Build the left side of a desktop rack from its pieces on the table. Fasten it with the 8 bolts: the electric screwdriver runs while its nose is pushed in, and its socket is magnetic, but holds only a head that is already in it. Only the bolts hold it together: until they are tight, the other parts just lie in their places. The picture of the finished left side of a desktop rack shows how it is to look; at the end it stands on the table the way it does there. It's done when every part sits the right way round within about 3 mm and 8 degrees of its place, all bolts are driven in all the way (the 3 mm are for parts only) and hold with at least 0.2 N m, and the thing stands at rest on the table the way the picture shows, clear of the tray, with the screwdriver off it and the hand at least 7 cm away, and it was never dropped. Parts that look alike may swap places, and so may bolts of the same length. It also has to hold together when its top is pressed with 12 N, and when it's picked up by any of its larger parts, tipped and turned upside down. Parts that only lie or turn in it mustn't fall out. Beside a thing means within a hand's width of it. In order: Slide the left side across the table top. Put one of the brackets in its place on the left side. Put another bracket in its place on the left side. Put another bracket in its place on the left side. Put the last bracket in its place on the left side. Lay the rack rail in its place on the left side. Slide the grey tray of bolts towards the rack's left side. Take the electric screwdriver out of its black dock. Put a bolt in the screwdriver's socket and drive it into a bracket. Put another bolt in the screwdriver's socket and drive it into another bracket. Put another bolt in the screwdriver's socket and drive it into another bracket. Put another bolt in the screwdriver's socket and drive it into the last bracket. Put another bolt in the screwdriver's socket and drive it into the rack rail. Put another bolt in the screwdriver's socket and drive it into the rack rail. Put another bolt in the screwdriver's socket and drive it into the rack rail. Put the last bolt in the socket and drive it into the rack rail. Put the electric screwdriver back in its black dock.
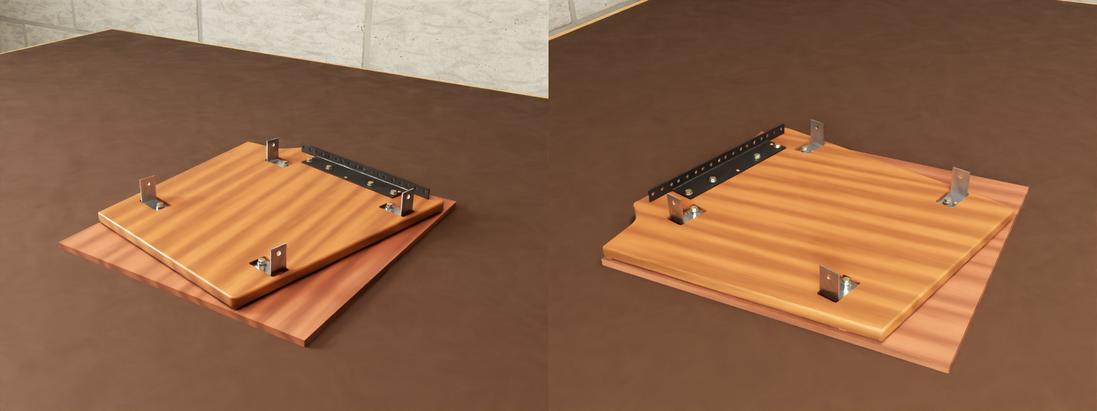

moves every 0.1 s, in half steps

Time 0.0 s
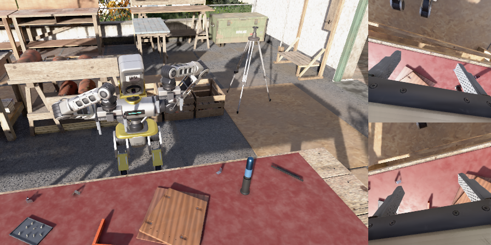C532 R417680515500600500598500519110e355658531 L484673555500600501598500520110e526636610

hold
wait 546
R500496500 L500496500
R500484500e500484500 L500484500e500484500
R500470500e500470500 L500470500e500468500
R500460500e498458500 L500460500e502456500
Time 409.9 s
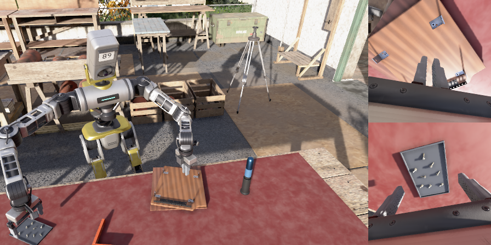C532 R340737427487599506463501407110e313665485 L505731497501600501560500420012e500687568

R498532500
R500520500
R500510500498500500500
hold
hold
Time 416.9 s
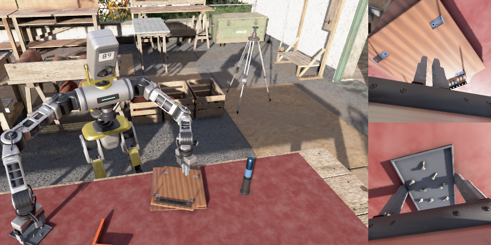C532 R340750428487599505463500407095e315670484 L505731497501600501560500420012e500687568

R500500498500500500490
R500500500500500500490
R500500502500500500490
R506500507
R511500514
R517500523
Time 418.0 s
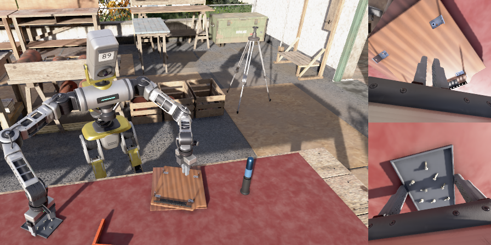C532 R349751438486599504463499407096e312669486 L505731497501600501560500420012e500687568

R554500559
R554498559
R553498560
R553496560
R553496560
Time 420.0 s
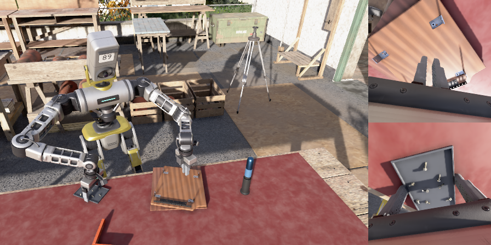C532 R389751483487599505462499407096e328672480 L505731497501600501560500420012e500688568

hold
hold
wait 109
R500496500500500500514 L498500500
L487500499500502500500
L471500498500504500500
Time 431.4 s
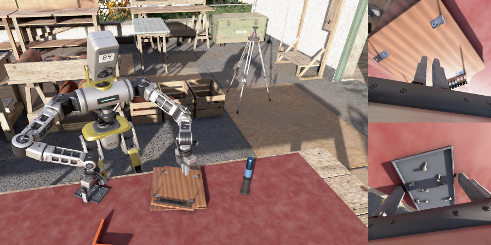C532 R389750483487599505463499407110e328672480 L504731497501600501559500419012e500688568

R500500500 L446500496500508500500
L427498496500510500500
L420498498500512500500
R500498500 L424498499500510500500
R500490502 L442500497500508500500
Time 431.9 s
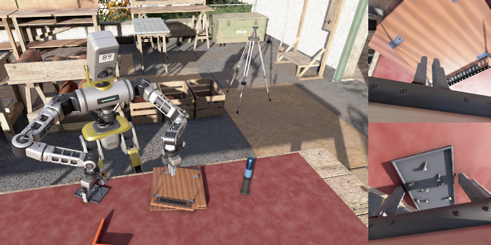C532 R389750483487599505463500407110e329672480 L486731496501600500552500415012e497691565

R500478502 L465500498
R500460500 L484500500500502502500
R502446500
R500442502
R500446500
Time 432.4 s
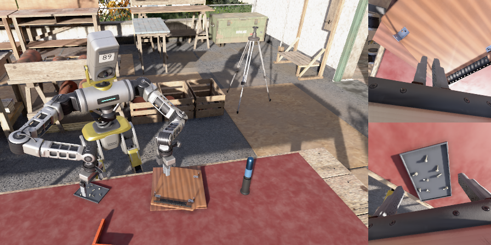C532 R390739483487599505463500407110e327668480 L481731496501600501550500413012e496692564

R500460500
R500476502
R500488500
hold
hold
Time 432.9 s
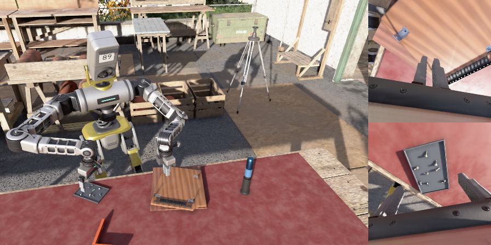C532 R390732483487599505463500407110e326665480 L481731496501600501550500413012e496692564

hold
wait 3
B500500501
R504500501 L503500503 B500500505
R511500502500498500500 L508500508500498500500 B500500513
R519500502500494500500 L516502517500496500500 B500500522
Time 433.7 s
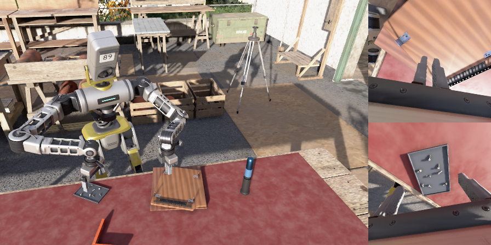C532 R394733484487599504466500406110e329665478 L485731500501600501553500415012e497692567

R525500501500492500500e525494494 L522502524500494500500 B500500531
R527500502500492500500 L524500525500492500500 B500500538
R528500504500492500500 L522498524500492500500 B500500546
R526500504500494500500 L518500525500494500500 B500500552
R524500505500494500500 L516500527500494500500 B500500559
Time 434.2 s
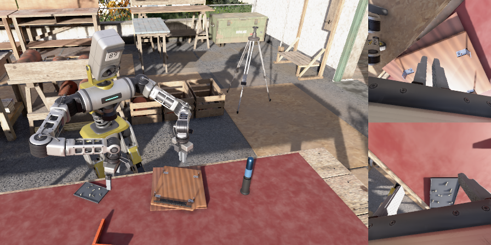C532 R418733488486599501489500401110e354665470 L503731525501600501571500430012e502692591

R522500505500494500500 L514500526500494500500 B500500564
R520500508500494500500 L514500524500494500500 B500500570
R516500507500496498500 L511500520500494500500 B500500574
R514500507500496498500 L506500519 B500500577
R512498508500496500500 L504500516500496500500 B500500579
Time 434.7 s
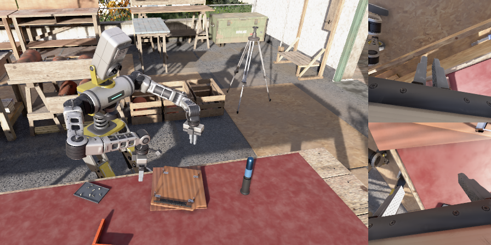C532 R449733503486599497521500402110e392665467 L518731565501600501590500456012e497693628

R508500506 L503500514 B500500581
R507500505500498500500 L502500510500498502500 B500500583
R505500503 L499500506 B500500583
B500500581
R498500498 L500500500 B500500579
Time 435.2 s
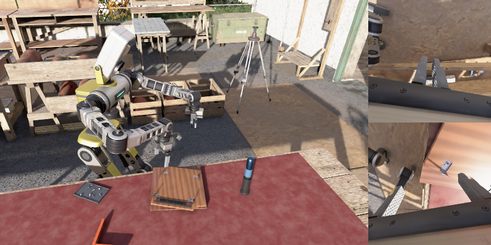C532 R472733525487599493549500413110e431665476 L519731604500600501599500484012e480693661

R497500497 L501500496 B500500577
R497500495 L502500491502502500500 B500500573
R494500491500502500500 L503500487 B500500569
R493500487500504500500 L504500483500504500500 B500500564
R493500487500506498500 L504500481500504500500 B500500558
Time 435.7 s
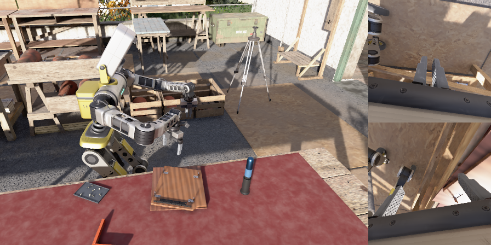C532 R486733550490599490571500429110e459665490 L511731639499600501599500511012e459693681

R493500485500506498500 L508500480500504500500 B500500552
R494500481500506500500 L509498477500506500500 B500500545
R493500479500506502500 L511500475500506500500 B500500537
R490500476500506500500 L512500473500506500500 B500500529
R490500476500506500500 L514500470500508500500 B500500521
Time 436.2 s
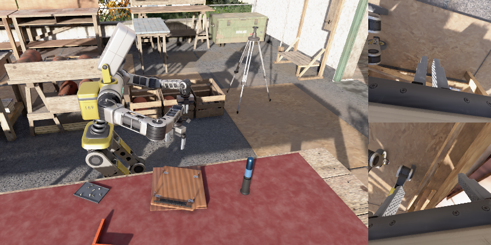C532 R489733559491599489577499436110e471665498 L506731650499600501598501521012e447692687

R492500475500506500500 L514500470502508500500 B500500513
R492500475500508500500 L515500468500506500500 B501500505
R492500475500508500500 L514498470500506500500 B509500501
R493500479 L511500477500506500500 B520500500
R500502490500502502500 L509504488 B525500500
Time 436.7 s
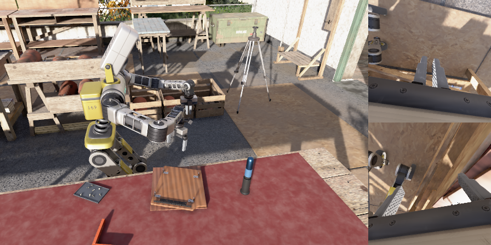C532 R492732555491599489574499433110e473665494 L512730645500600501599500516012e453691683

R501502496 L505504495500502500500 B518500500
R498500498500502500500
B500500500
B500500500
B502500500
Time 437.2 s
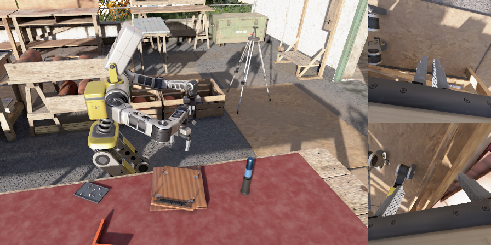C532 R496733555491599490573500432110e478665494 L517731645500600501599500516012e458691683

B504500500
R500498500 B505500500
B506500500
L500500500 B507500500
B507500500
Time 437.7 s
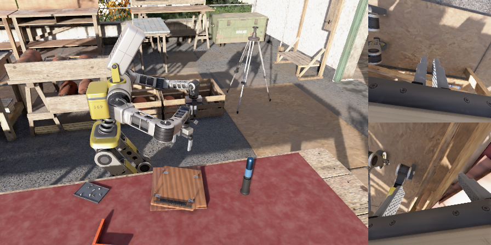C532 R500733556490599490573500432110e480665495 L520731646500600501599500516012e461691683

B508500500
B509500500
B509500500
B509500500
B510500500
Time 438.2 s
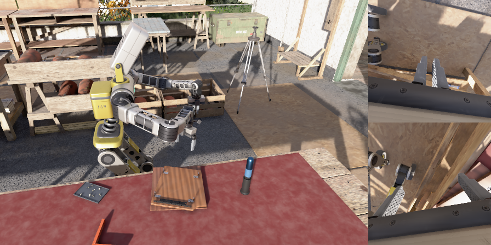C532 R504732556491599490573500432110e485665495 L525731646500600501599500516012e466691684

B510500500
B511500500
B511500500
B511500500
B510500500
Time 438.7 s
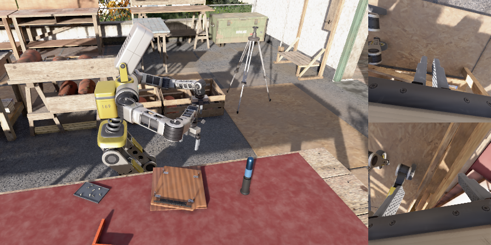C532 R510733557490599490573500432110e491665496 L531731647500600501599500516012e472691685

B510500500
B510500500
B510500500
B510500500
B510500500
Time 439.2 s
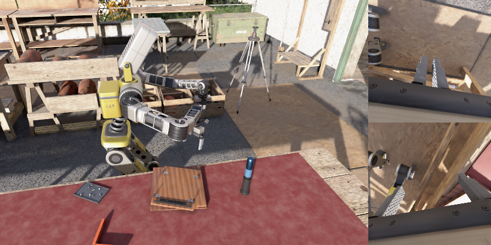C532 R516733558490599490573500432110e496665497 L536731648500600501599500516012e477691686

B509500500
B508500500
B507500500
B507500500
B506500500
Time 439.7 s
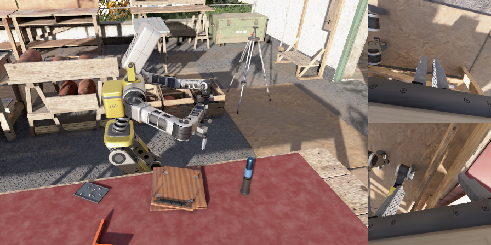C532 R520733559490599490573500432110e501665498 L540731649500600501599500516012e481691687

B505500500
B504500500
B503500500
B502500500
hold
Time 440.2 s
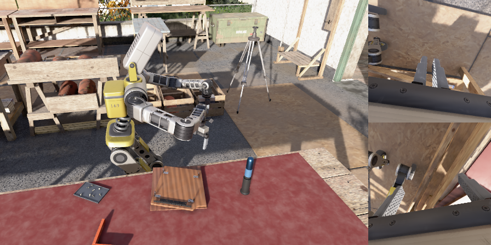C532 R521733559490599490573500432110e503665498 L542731649500600501599500516012e483691687

hold
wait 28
B501500500
B503500500
B504500500
B505500500
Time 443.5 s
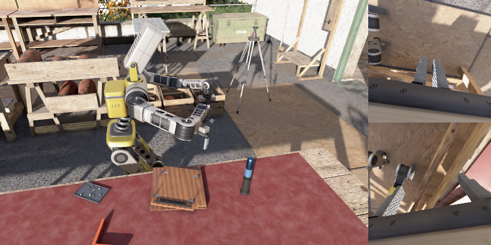C532 R523733559490599490573500432110e504665498 L543731649500600501599500516012e484691687

B507500500
B508500500
B509500500
B509500500
B510500500
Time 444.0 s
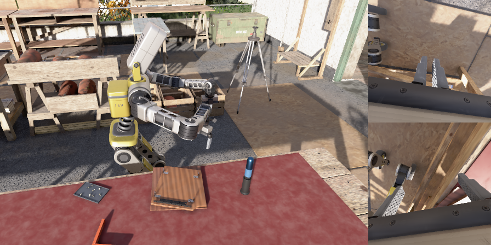C532 R527733560490599490573500432110e508665499 L547731650500600501599500516012e489691688

B510499500
B511499500
B511499501
B511499501
B500500500
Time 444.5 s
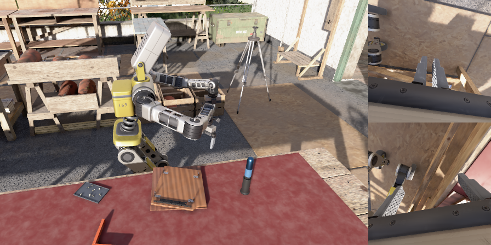C532 R532733561490599490573500432110e513665500 L553731651500600501599500515012e494691689

hold
hold
R500500498 L502500498
hold
hold
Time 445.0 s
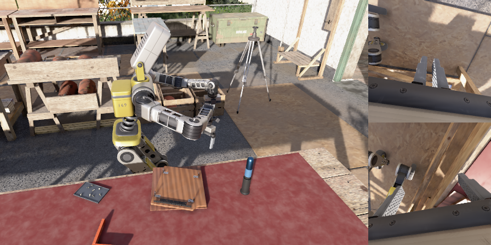C532 R531733561490599490573500432110e512665500 L552731650500600501599500515012e493691688

hold
hold
hold
R500500502 L498500502
R500500500 L500500500
hold
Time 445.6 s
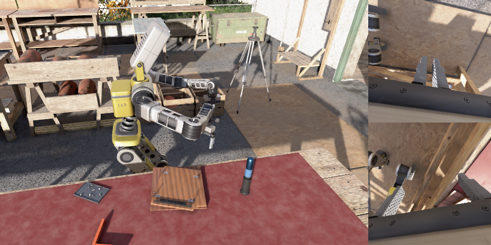C532 R531733561490599490573500432110e512665500 L552731650500600501599500515012e493691688

hold
hold
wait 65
B497500500
B500500500
hold
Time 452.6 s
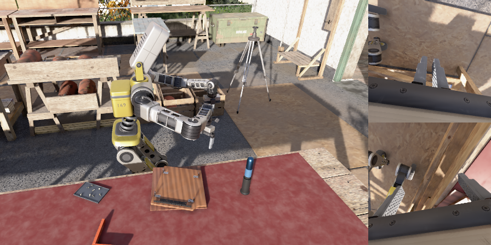C532 R530732560491599490573500432110e511665499 L551730650500600501599500515012e493691688

hold
hold
hold
B500500503
R504500507500498500500 L496500509500498500500 B500500515
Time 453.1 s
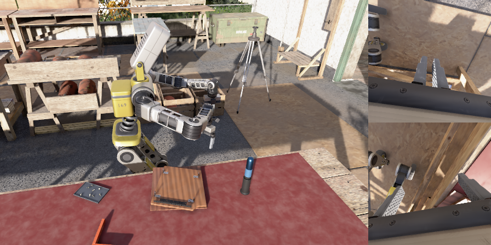C532 R531733561491599490574500433110e512665500 L551731651500600501599500516012e493691688

R507500523500494500500 L488500527500494500500 B500500529
R509500533500490500500 L482502539500490500500 B500500534
R505500523 L487502525 B500500525
R499500496500502500500 L503498495500502500500 B503500509
R496500472500508500500 L516498470500508500500 B514500500
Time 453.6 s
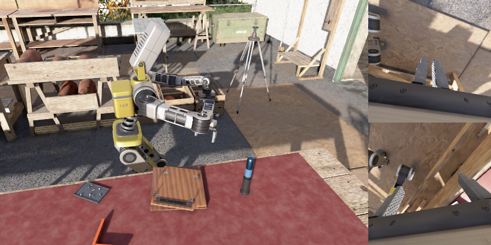C532 R535732573492599488581500441110e523665511 L545730665500600501596500527012e482692697

R495502470500508500500 L519500467500508500500 B530500498
R498502484 L514504482 B544500500
L507504494 B551500500
B552500500
R500500498 L502500498 B546500500
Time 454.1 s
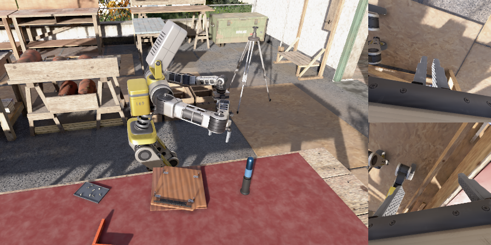C532 R558733575491599489579500439110e542665513 L571731667500600501597500524012e507691699

B534500501
B517500500
B504500498
R495498497500502500500 L497496497500502500500 B498500494
R496500491500504500500 L504498491500504500500 B498500489
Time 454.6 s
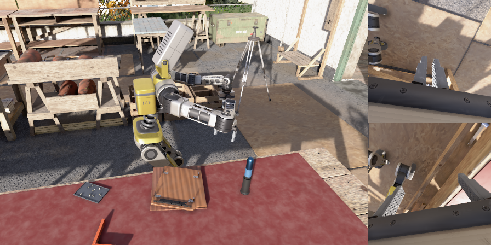C532 R564732576491599489578500438110e550665514 L578731667500600501597500523012e517691701

R496500484500504500500 L511500483500504500500 B500500482
R496500482500504500500 L512500479500504500500 B501500476
R494500481500506500500 L511500477500506500500 B501500470
R494500481500506500500 L509500477502506500500 B500500464
R492500481500504500500 L509500475502506500500 B500500459
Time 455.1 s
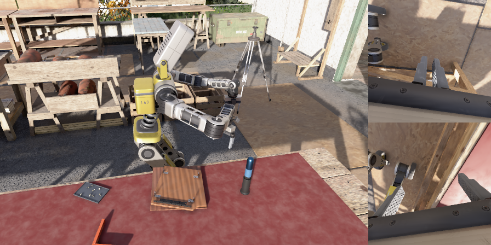C532 R558732560489599490567500426110e538665502 L587731647499600502600500507012e529690690

R492500483500504500500 L507500478500506500500 B500500454
R493500485500506500500 L506500480 B500500449
R493500485500506500500 L506500480500504500500 B500500444
R491500486500504500500 L505498478500504498500 B500500440
R491502486500504500500 L503498479500504498500 B500500436
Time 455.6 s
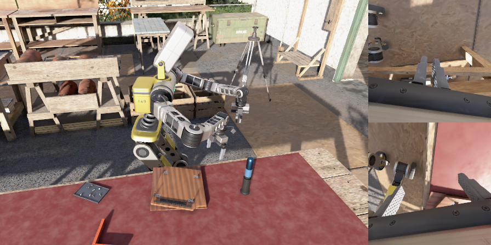C532 R544733537487599493546500411110e511665486 L594731615500600501598500482012e546689670

R491500488500504500500 L500500482500504500500 B500500432
R491500490500504500500 L500500482500504500500 B500500428
R490500492 L498500484500504500500 B500500425
R490500494500502500500 L499500486 B500500422
R492500494500502500500 L497500488500502500500 B500500420
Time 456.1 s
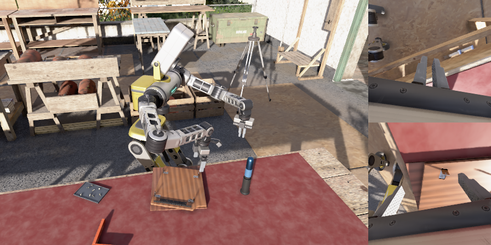C532 R519733515486599498517500401110e473665476 L590731573500600501588500452012e560688640

R492500494500504500500 L498500490500502500500 B500500419
R493500497 L498500492500502500500 B500500417
R496500499 L498500492 B500500416
R495500497 L496500493500502498500 B500500415
R496500499 B500500415
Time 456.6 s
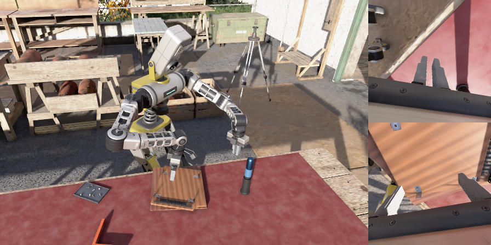C532 R486733501486599502483500401110e430665479 L573731532501600501567500426012e566688606

R496500501500502500500 L498498498 B500500415
B500500415
R502500500500500500500 L500500502 B500500416
L503500503 B500500418
R504500499500498500500 L505500505 B500500421
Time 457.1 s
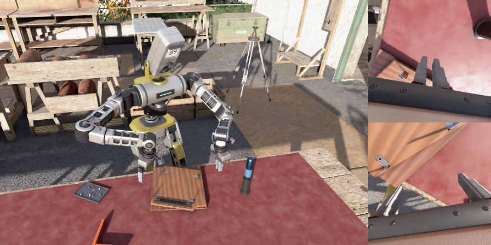C532 R453733499488599507453500412110e392665495 L545731502502600501540500409012e561688573

R506500501 L505500505500498502500 B500500423
R508500500500498500500 L507500505 B500500425
R508500498 L509500504500498500500 B500500428
R510500498500498502500 L510500506 B500500432
R512500497500496502500 L512500508498496500500 B500500436
